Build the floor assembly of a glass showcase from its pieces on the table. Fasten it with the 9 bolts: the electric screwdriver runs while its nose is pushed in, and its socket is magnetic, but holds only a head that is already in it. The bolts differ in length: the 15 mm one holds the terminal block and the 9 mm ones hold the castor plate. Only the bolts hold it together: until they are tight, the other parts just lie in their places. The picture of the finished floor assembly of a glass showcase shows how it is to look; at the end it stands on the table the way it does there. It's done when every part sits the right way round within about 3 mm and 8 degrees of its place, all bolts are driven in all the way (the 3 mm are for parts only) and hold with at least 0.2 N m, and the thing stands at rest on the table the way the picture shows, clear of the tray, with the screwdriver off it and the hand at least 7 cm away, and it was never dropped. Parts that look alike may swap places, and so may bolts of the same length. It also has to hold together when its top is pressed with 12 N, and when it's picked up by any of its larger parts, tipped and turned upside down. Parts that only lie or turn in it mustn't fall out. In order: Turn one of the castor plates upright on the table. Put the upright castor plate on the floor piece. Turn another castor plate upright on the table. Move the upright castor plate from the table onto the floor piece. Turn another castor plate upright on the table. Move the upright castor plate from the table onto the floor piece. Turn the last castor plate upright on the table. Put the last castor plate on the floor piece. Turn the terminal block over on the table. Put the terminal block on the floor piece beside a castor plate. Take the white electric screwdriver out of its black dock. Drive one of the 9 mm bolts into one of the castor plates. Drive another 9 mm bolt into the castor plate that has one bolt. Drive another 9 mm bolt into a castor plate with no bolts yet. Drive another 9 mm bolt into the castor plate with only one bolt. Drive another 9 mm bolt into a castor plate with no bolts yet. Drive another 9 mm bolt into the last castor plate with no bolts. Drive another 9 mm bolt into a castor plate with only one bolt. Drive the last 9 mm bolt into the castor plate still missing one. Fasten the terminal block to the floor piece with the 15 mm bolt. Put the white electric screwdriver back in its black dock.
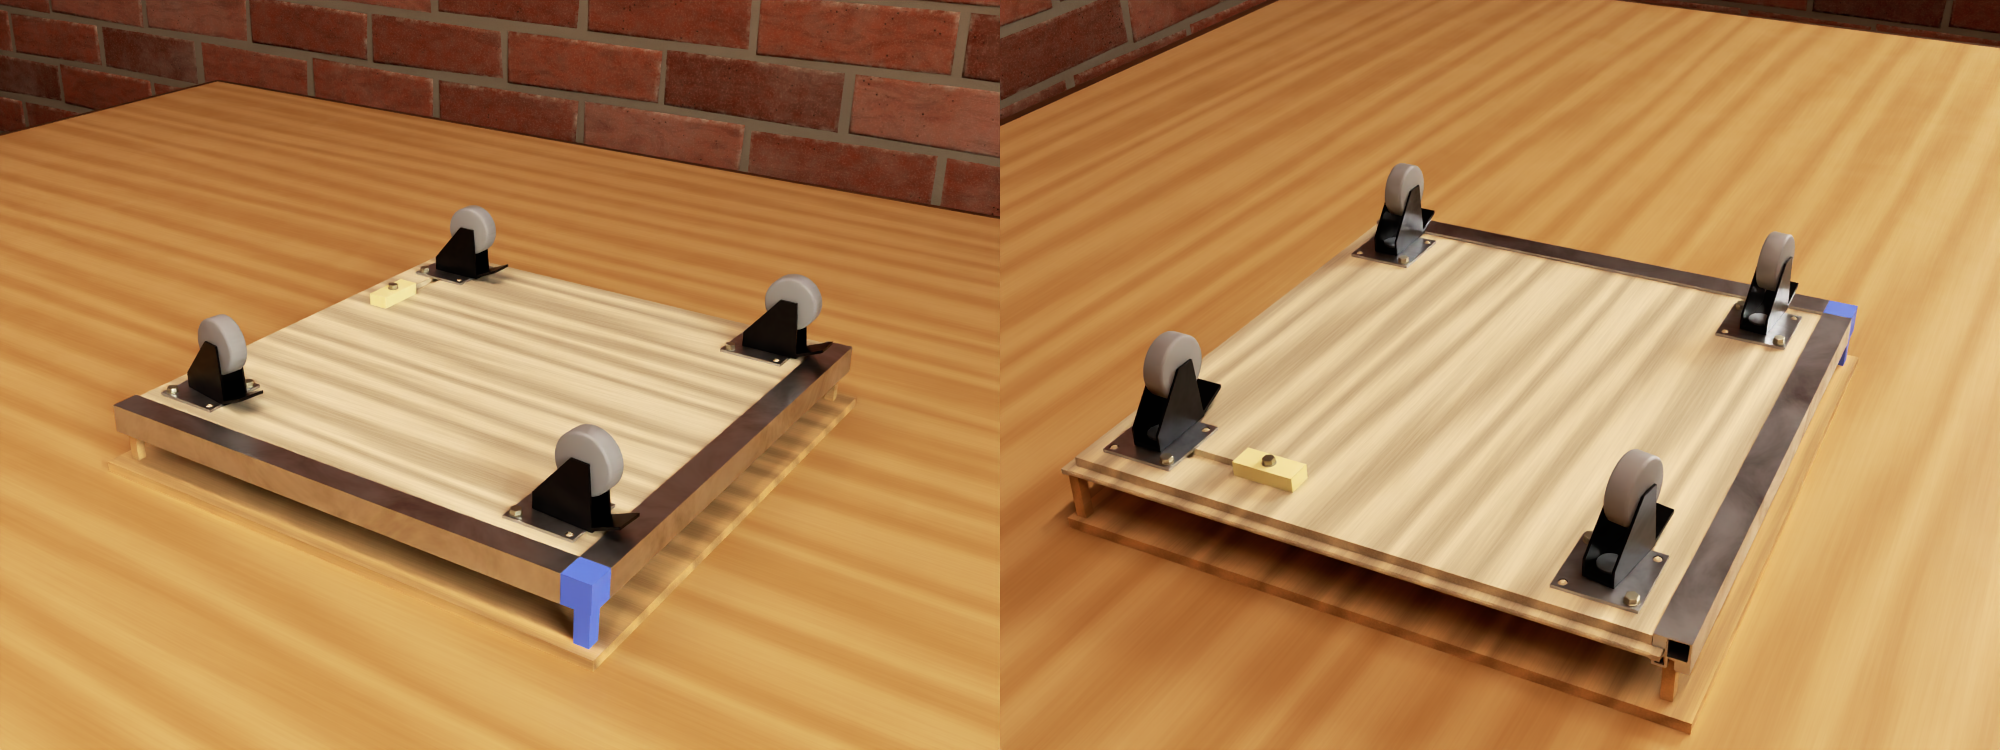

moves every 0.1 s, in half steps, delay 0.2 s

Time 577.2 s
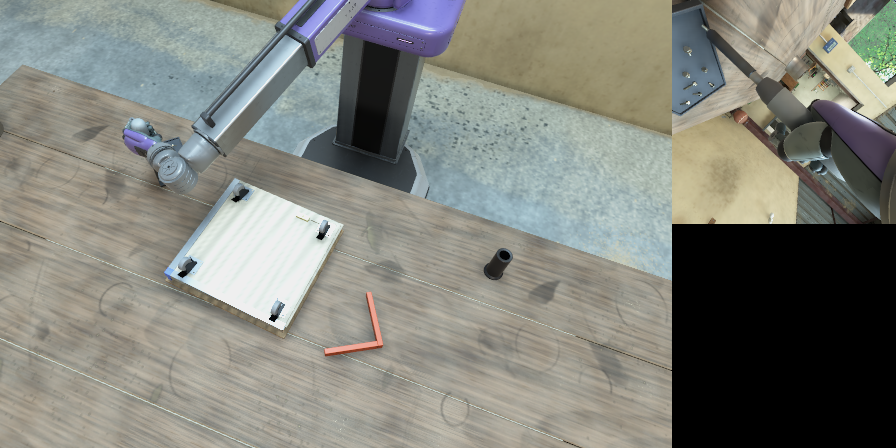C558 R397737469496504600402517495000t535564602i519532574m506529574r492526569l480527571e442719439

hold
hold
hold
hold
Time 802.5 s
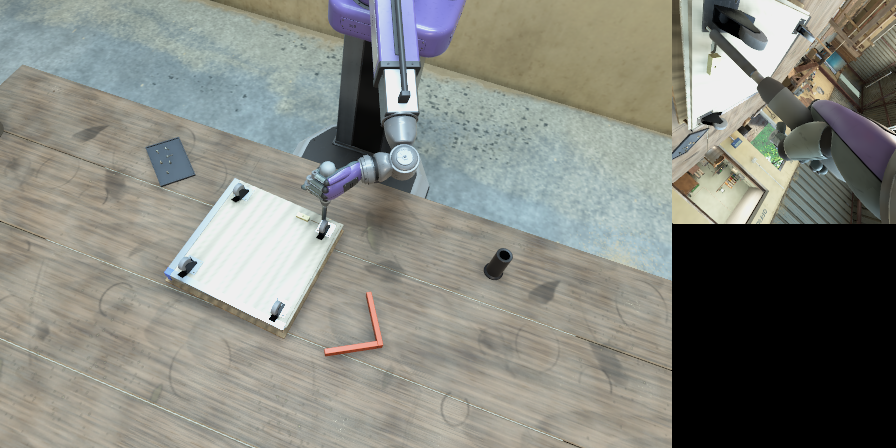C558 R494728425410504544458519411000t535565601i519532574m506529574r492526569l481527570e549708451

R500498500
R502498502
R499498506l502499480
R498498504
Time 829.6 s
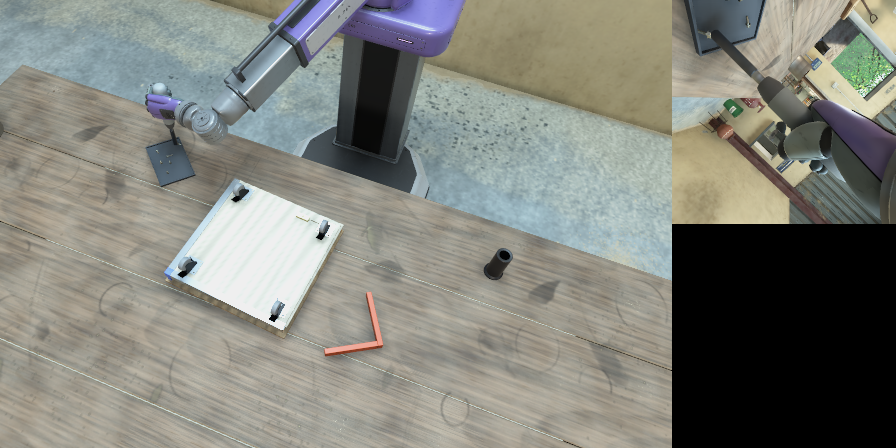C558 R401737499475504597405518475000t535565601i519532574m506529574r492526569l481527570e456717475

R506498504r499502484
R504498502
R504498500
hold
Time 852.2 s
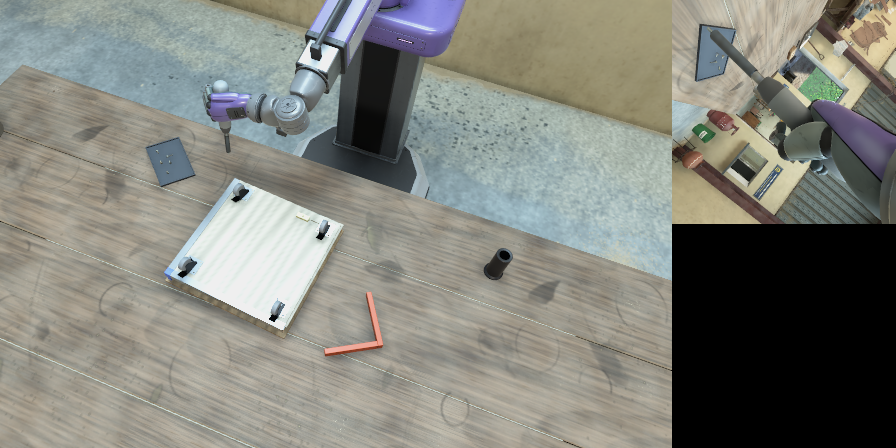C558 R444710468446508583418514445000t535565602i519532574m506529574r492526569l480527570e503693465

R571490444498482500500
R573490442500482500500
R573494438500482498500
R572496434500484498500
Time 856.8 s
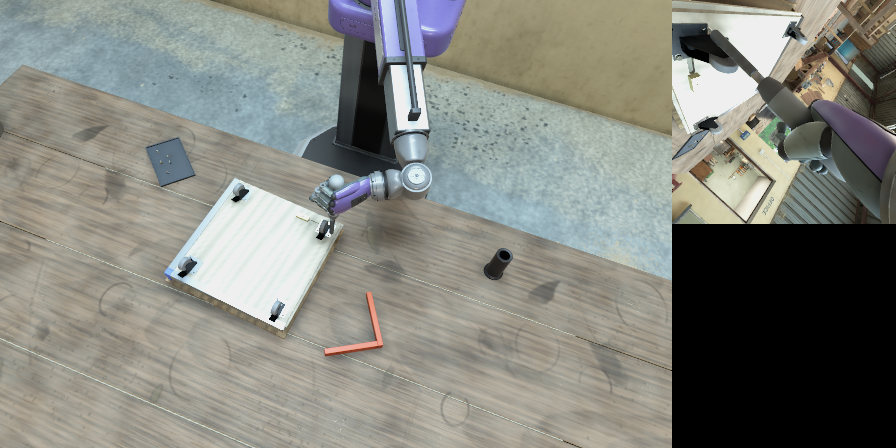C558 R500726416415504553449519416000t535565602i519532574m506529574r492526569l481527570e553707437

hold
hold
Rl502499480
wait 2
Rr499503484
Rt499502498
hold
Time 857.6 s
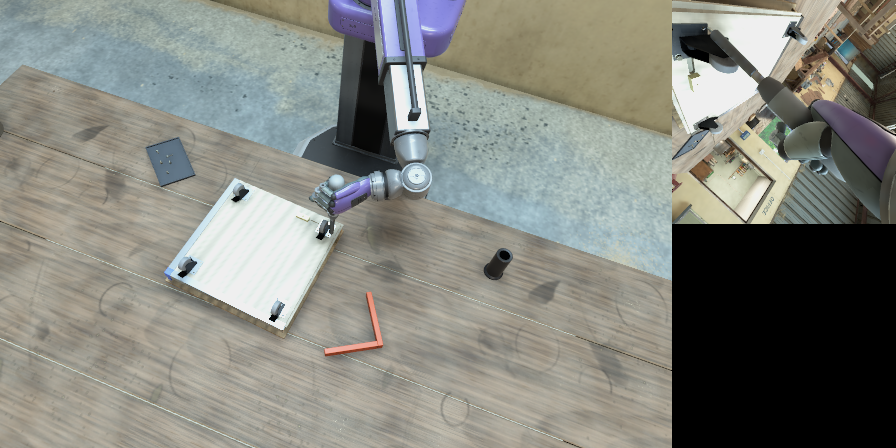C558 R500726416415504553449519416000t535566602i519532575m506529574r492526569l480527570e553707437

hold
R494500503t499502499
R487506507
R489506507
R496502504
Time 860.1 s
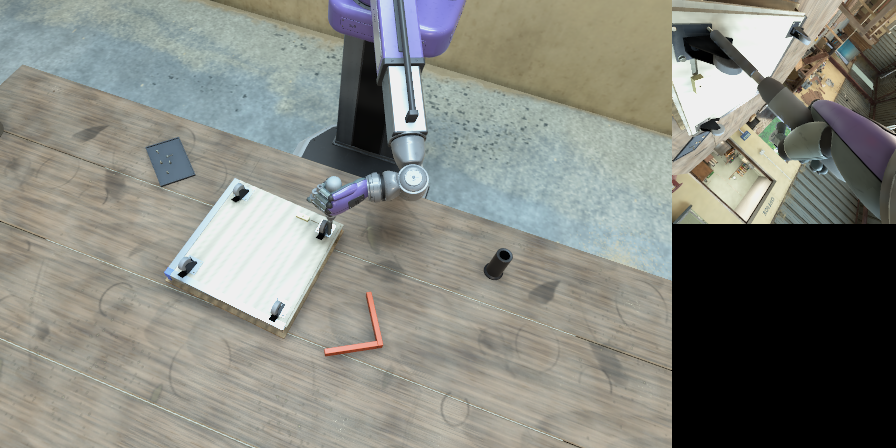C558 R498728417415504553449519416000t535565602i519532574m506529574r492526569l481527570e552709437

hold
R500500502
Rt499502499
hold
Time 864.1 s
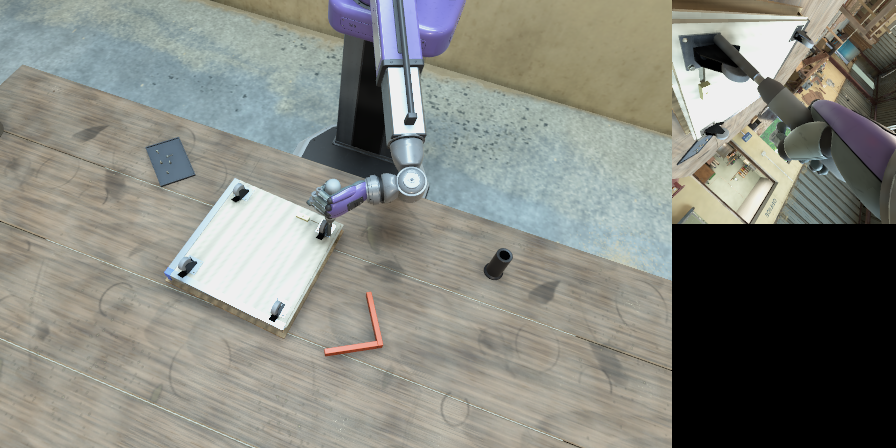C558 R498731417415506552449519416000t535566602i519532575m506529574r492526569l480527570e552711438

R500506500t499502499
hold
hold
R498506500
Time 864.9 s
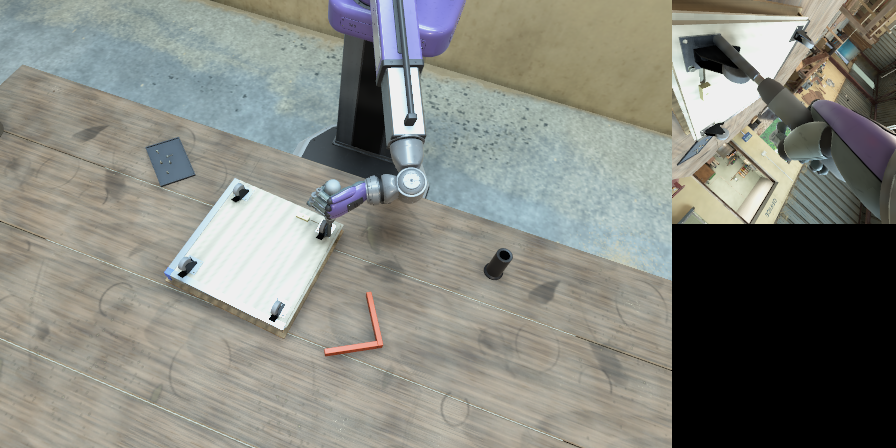C558 R498732417415506553449519416000t535565602i519532574m506529574r492526569l480527570e552712437

hold
Rt499502498
hold
hold
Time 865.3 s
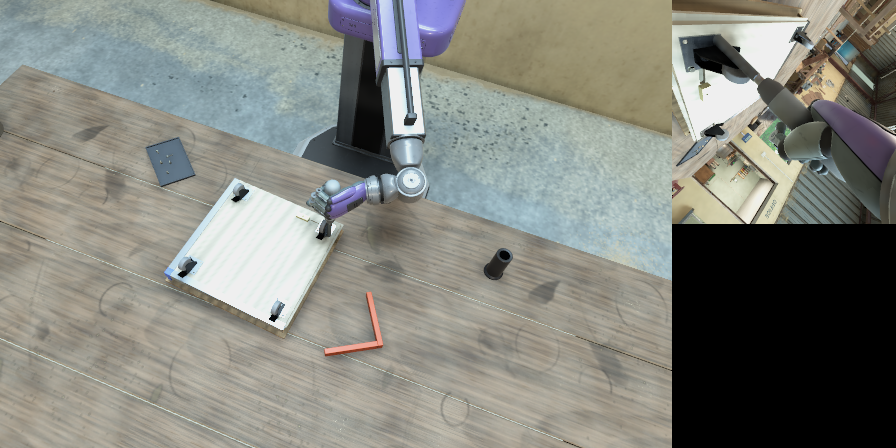C558 R498732417415506552450519416000t535565602i519532575m506529574r492526569l480527570e552712437

Rr500502483
hold
hold
hold
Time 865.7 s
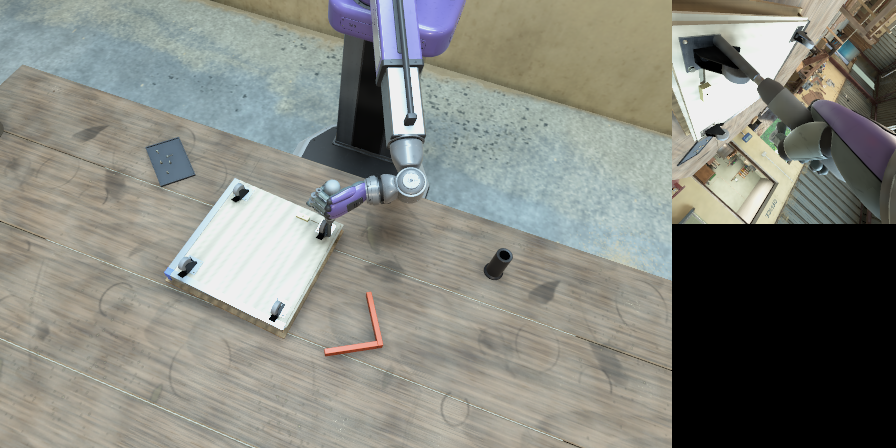C558 R498732417415506552449519416000t535565601i519532574m506529574r491526569l480527570e552712437

hold
R500500500
R500494500
R500490500
R502490500t499502500
R502490502
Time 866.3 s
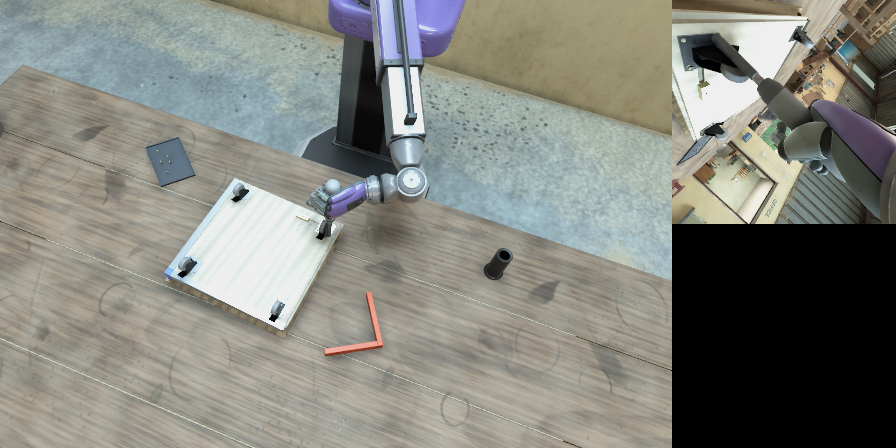C558 R498731417415506552449519416000t535565601i519532574m506529574r491526569l480527570e552711437

R500486504
R500484502
R502482500
R504484500
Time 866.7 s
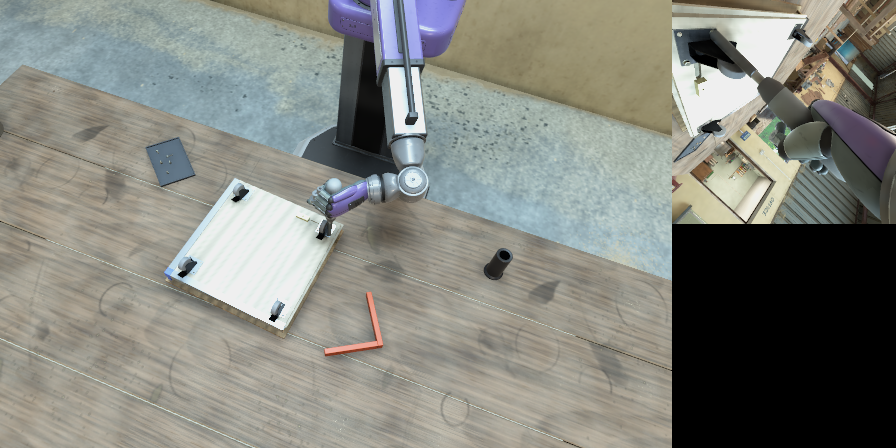C558 R498729417415504552449519416000t536565602i519532575m506529574r492526569l480527570e553709437

hold
hold
Rt498502498
hold
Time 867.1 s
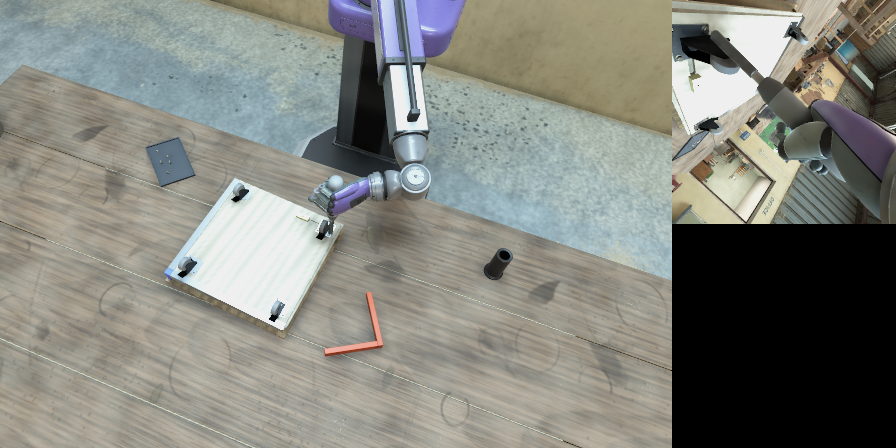C558 R499727416415504553449519416000t536565602i519532575m506529574r492526569l480527570e553708437

hold
hold
hold
hold
hold
hold
hold
Rt499501500
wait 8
Rl503499479
hold
hold
Rr499502483
hold
hold
hold
hold
hold
Rt499502499l502499480
Rr500502483
hold
hold
Rl503500480
hold
hold
R498496502
R500486502
R502474502
R502458502
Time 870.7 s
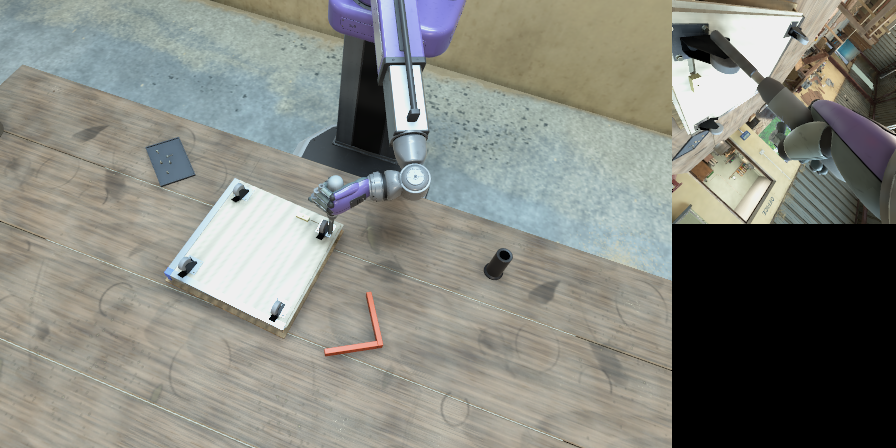C558 R499727416415504553449519416000t535565602i519532574m506529574r492526569l480527570e553707437

R498446506498502498500
R479444516496504498500
R457452529496506500500
R436462541496510500500
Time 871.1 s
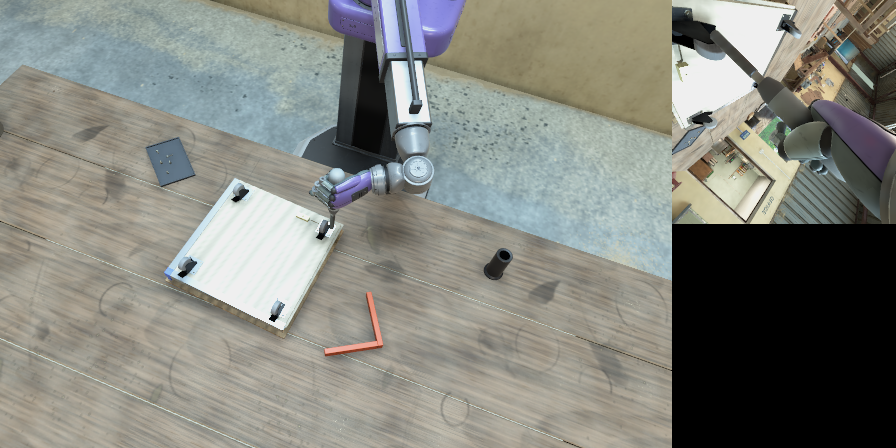C558 R499717417416505553448519416000t535565602i519532574m506529574r492526568l480527570e552699438

R424470550494512499500
R419476551494514499500
R419480551496514502500
R421486552496514502500
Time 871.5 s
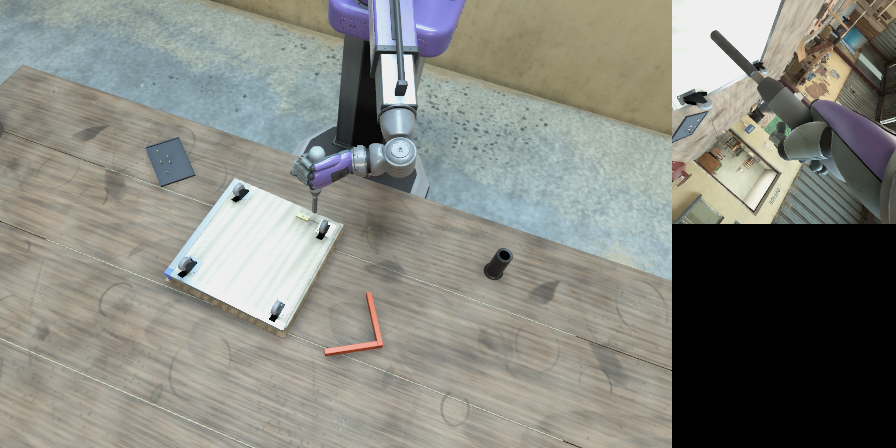C558 R485710426420507559442516420000t535565602i519532574m506529574r492526569l480527570e539693444

R419490553496516500500
R420494549498516500500
R418500549498514500500
R420504549498514500500l502499480
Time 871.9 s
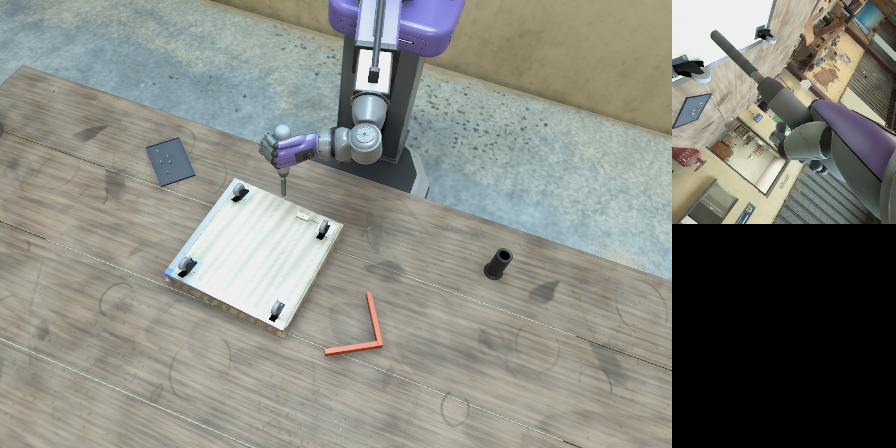C558 R468708437427508568433514427000t535565602i519532574m506529574r492526568l480527570e524691448

R421504552498516500500
R421508552500516500500
R420514549500516500500
R420518545500516500500
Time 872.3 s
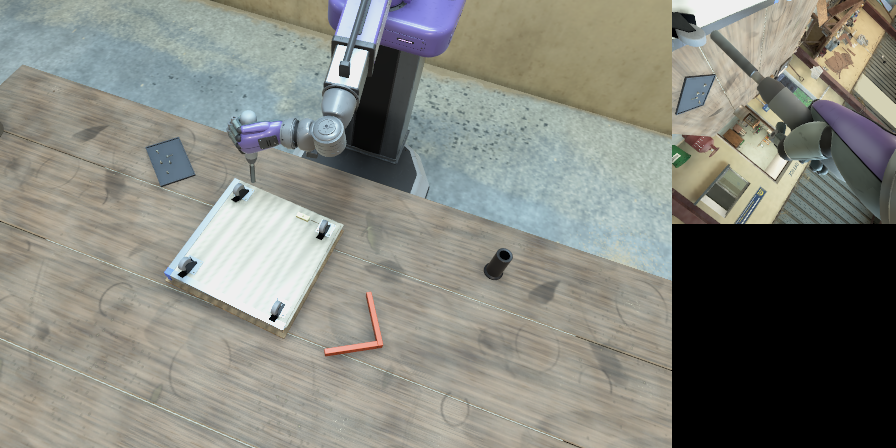C558 R451709448436508576425513435000t535565602i519532574m506529574r492526568l480527570e509693452

R420520543500514500500
R418522543500514498500
R418522543500514498500l503500480
R420526541500514498500
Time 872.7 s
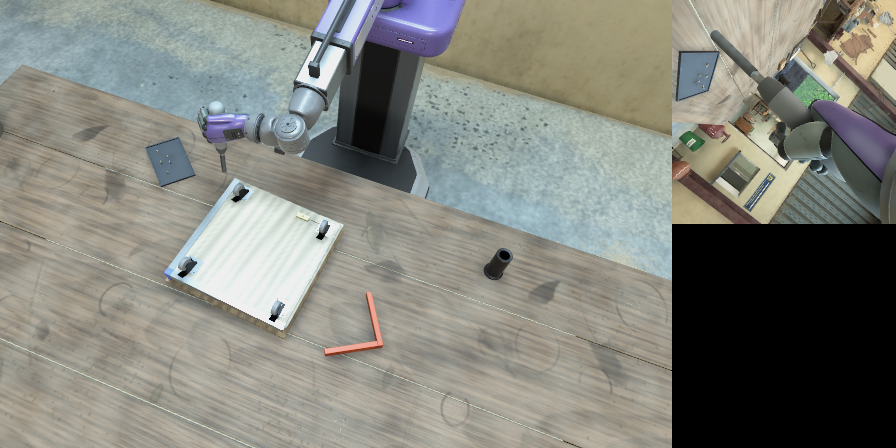C558 R434713458445507583418514445000t535565602i519532574m506529574r492526568l480527570e492697455

R422532542500514498500
R424534542500514498500
R424536542500512498500
R424536540500512498500
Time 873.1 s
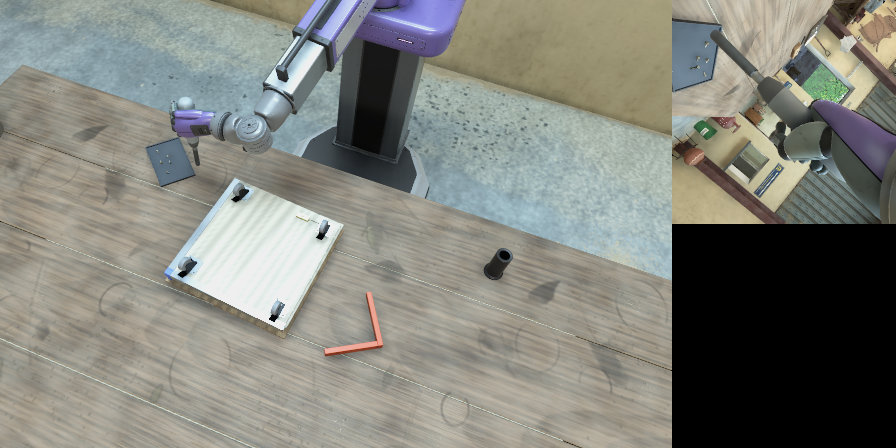C558 R418719467455506589412515455000t535565602i519532574m506529574r492526568l480527570e475703456

R425538538500512498500
R425542536500512498500
R429542532500510498500
R446536524500506498500
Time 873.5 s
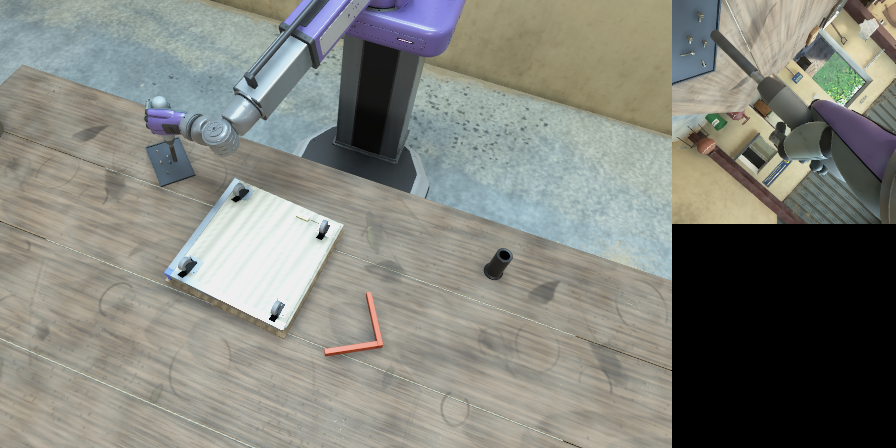C558 R402728476464505593408517464000t535565602i519532574m506529574r492526568l480527570e457710458

R467526515500504498500r499503484l502499480
R483514509
hold
hold
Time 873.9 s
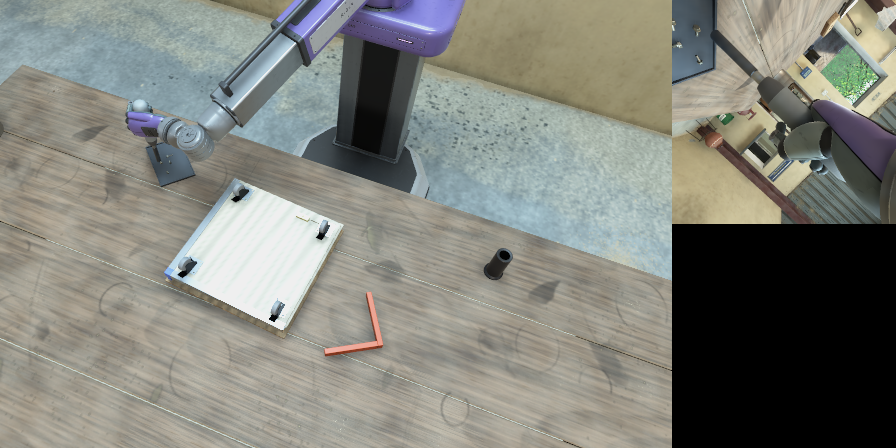C558 R391735481469504595407518469000t535565602i519532574m506529574r492526569l480527570e448716459

R502498500
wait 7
Rl503500480
hold
Rr500503484
hold
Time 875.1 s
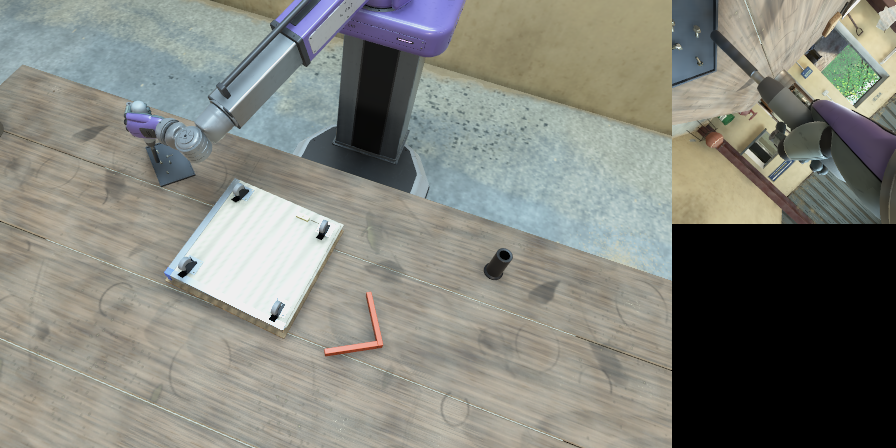C558 R391735481469504595407518469000t535565602i519532574m506529574r491526569l480527570e448716459

hold
hold
hold
Rl502500481
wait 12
Rr499502484
hold
hold
hold
hold
hold
R502500504498500498500
R503506512
R505510516498500498500
R503510510
R502508502
R500506502r500503484
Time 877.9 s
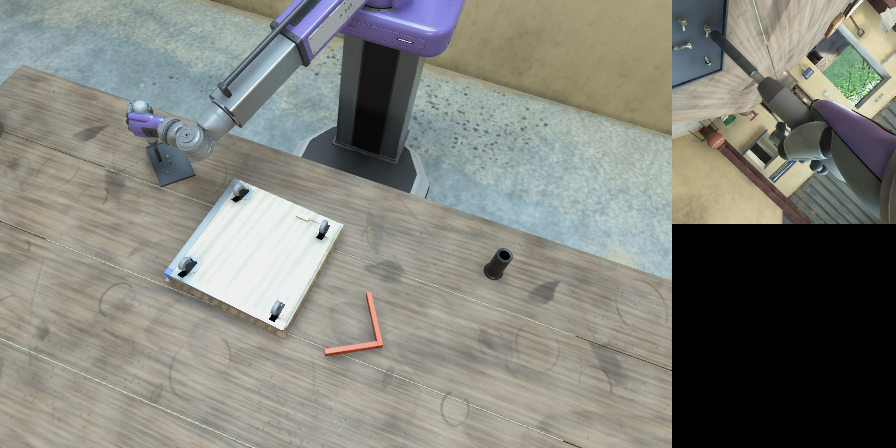C558 R392737483469504595407519469000t535565602i519532574m506529574r491526569l480527570e449718461

R500504502
R500504502
R501502506
R503500516498502500500
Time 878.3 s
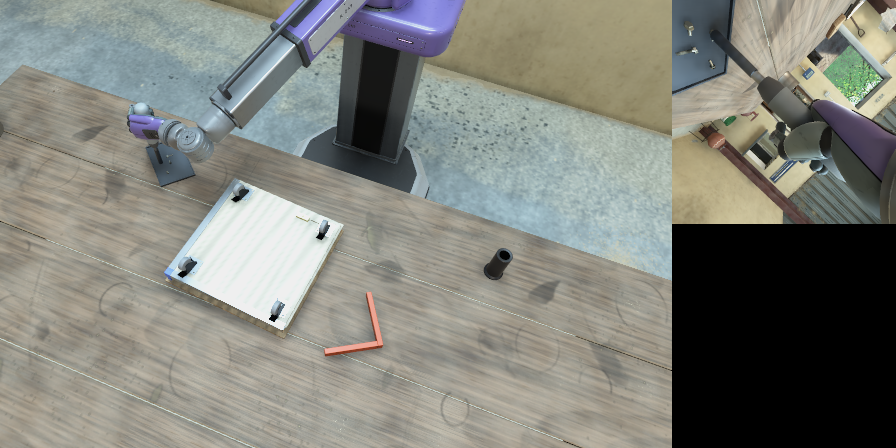C558 R392739483469504595407519469000t535565602i519532574m506529574r492526569l480527570e448719461

R500498526500504500500
R499498532500506500500
R499498532500506500500
R501498530500506500500
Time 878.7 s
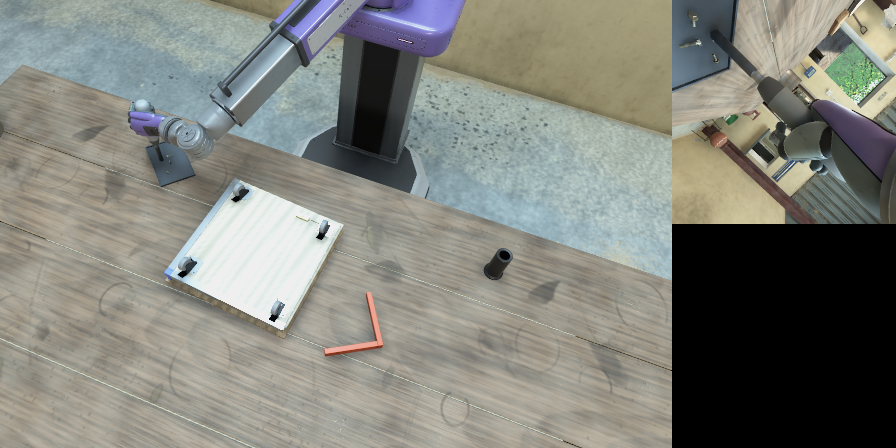C558 R392739487472505596406519471000t535565602i519532574m506529574r492526569l480527570e448719464

R502498528500506500500
R504498528
R504500528500504500500
R501500530500506500500
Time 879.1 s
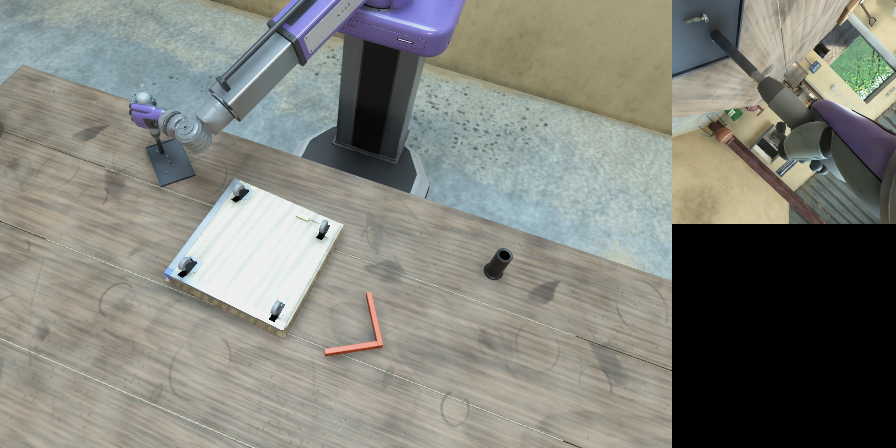C558 R392739493475506597405519475000t535565602i519532574m506529574r492526569l480527570e447718469

R500500526500506500500
R498500518r499503484
R497500510
R498500506
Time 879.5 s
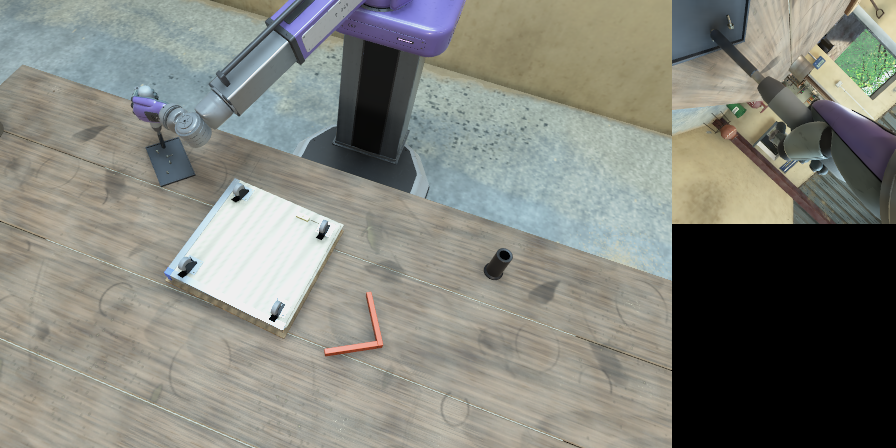C558 R392739498478506597404519478000t535565602i519532574m506529574r492526568l480527570e446718472

hold
hold
R502498502
R502496502
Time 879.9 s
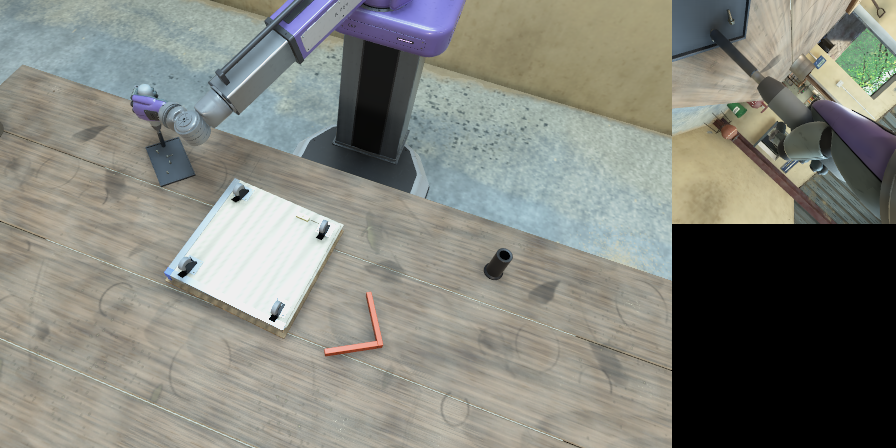C558 R392739499478506597404519478000t535565602i519532574m506529574r491526568l480527570e446718473

R500492502
R500486502
R500484502500498500500
R498488500500490500500
R496494496500480502500
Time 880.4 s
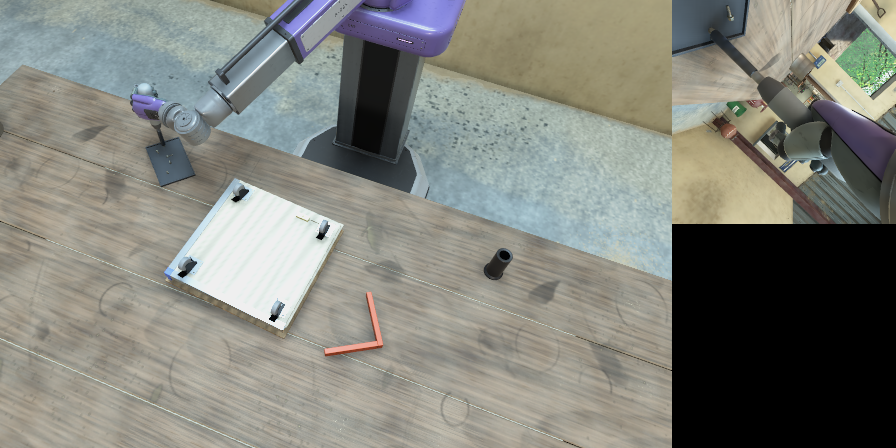C558 R392738499478505597404519478000t535565602i519532574m506529574r491526569l480527570e446717473

R497496494498472502500l503500480
R495496492498468500500
R493496489498468500500
R491498487498468500500
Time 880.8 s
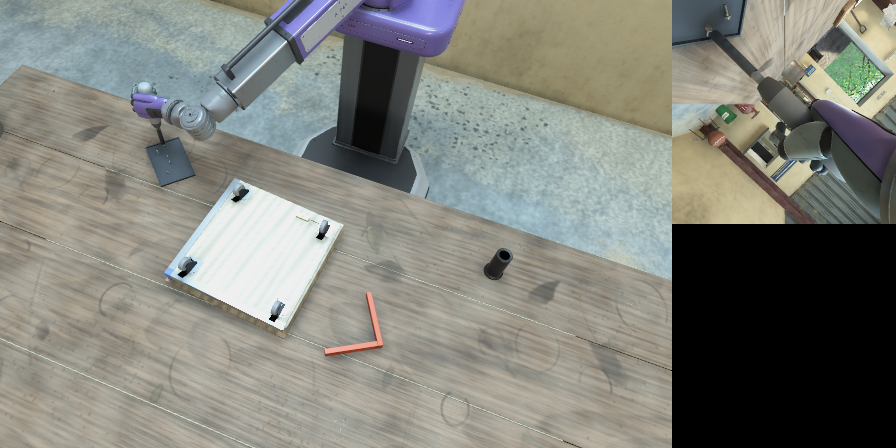C558 R390737498463505593409518463000t535565602i519532574m506529574r491526568l480527570e452716478

R493502489500472498500r500503484
R497504494500480498500
R498502498498490498500
R500498500
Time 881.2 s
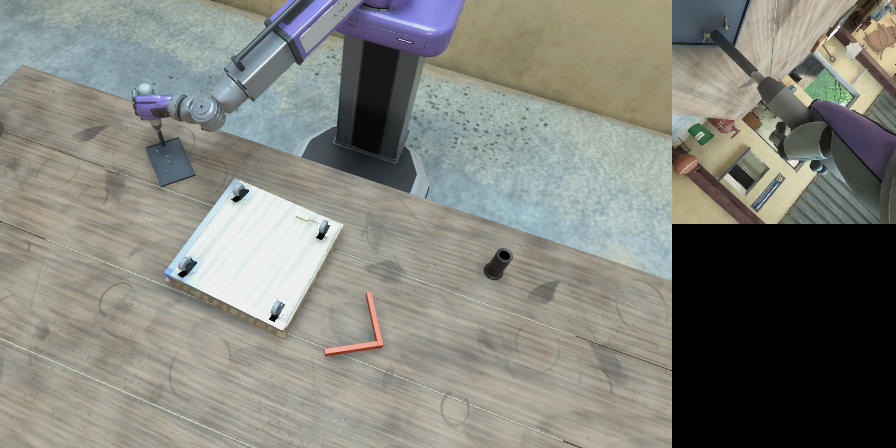C558 R388737495445504583419519445000t535565602i519532574m506529574r492526568l481527570e455717484

Rl502499481
hold
hold
hold
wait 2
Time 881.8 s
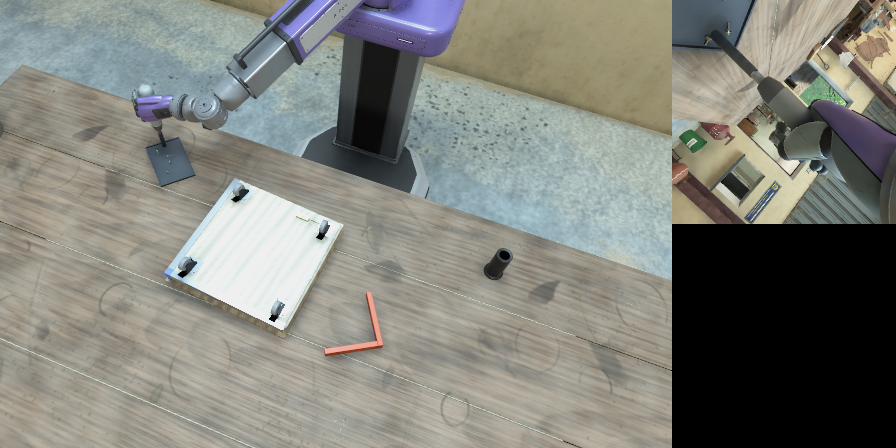C558 R388738494443505582420519443000t535565602i519532574m506529574r492526568l480527570e455716485

hold
hold
hold
hold
Rl503500481
hold
Rr499503484
hold
hold
hold
Rl502499481
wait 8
Rl503500481
hold
hold
hold
hold
hold
hold
hold
Rl502499481
R500498500
R500504498500500500500
R500508498
R500504502r500503484
R498500506
R497500508
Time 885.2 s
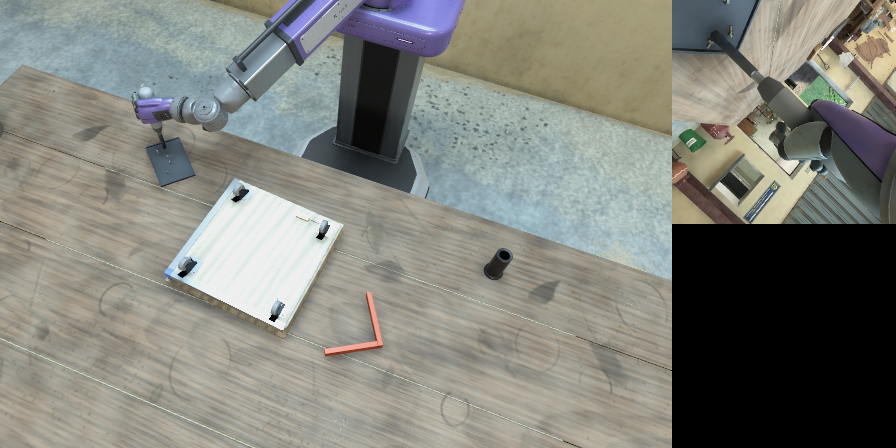C558 R387739494443504582420519443000t535565602i519532574m506529574r492526569l480527570e455718484

R497500508
R498498506
Rl503500481
R500494504
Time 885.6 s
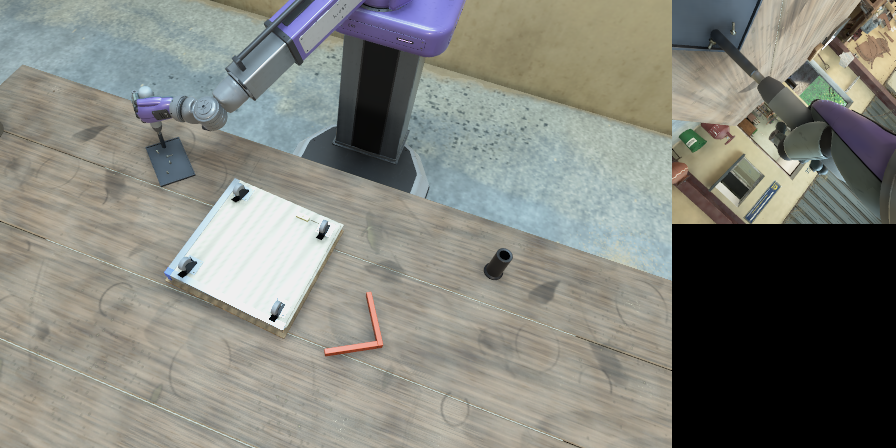C558 R387739495443505582420519443000t535565602i519532574m506529574r492526568l480527570e455718485

R500492504
R499492506
R498492506
R498492506
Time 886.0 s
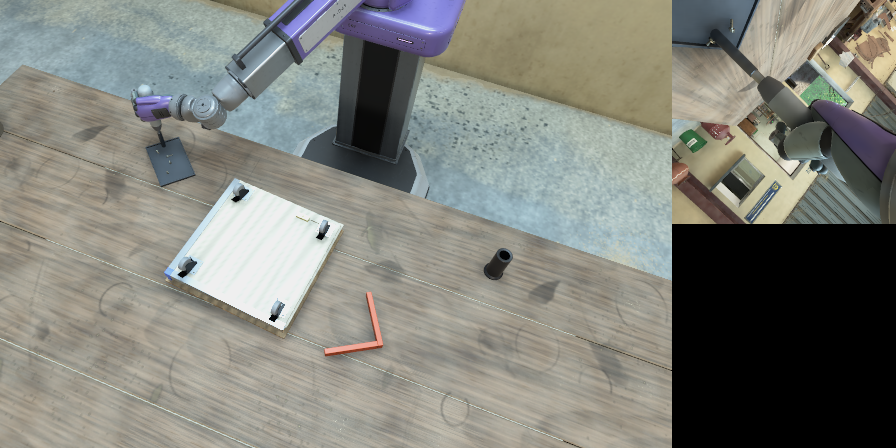C558 R387738496443505582420519443000t535565602i519532574m506529574r492526568l481527570e455717486

R498494506r499503484l502499481
R499496506
R499498506
R498498506502500500500
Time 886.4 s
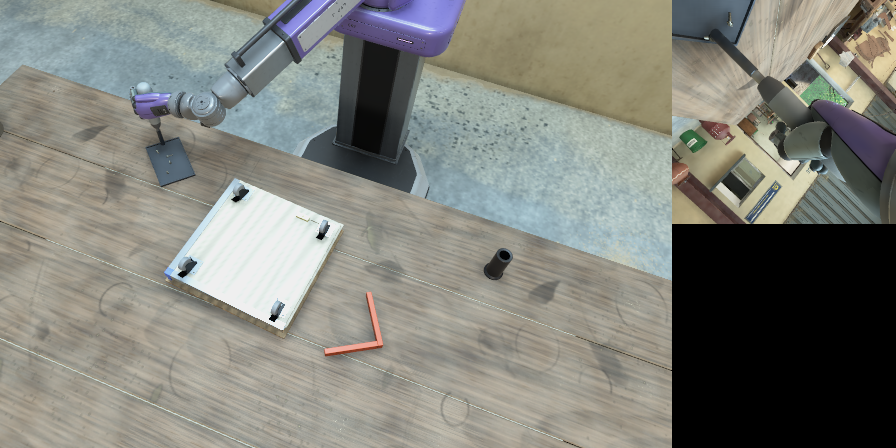C558 R386738497443505582420519443000t535565602i519532574m506529574r492526568l480527570e454716487

R498498506
hold
R500500504
hold
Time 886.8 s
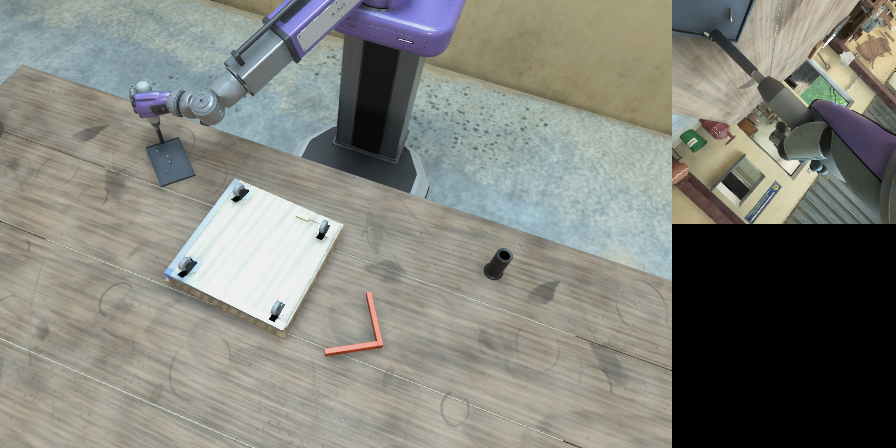C558 R386737497443505582420520443000t535565602i519532574m506529574r492526568l480527570e454716487

hold
hold
hold
hold
